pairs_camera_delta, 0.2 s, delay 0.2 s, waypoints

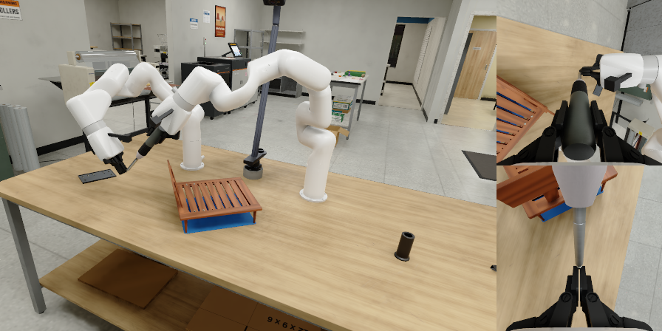R -473 6 1121, 45 85 26, -17 37 -91, 2. L -315 -107 1045, -67 64 38, -70 -72 -2, 32. Camera 646, 5 -92 -38

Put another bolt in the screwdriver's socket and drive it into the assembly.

R: position x=+3 y=+1 z=+0 rotation rx=-0.1 ry=+0.0 rz=-0.1 grip=-2 | L: position x=+0 y=+0 z=+1 rotation rx=-0.1 ry=+0.3 rz=-0.1 grip=-32
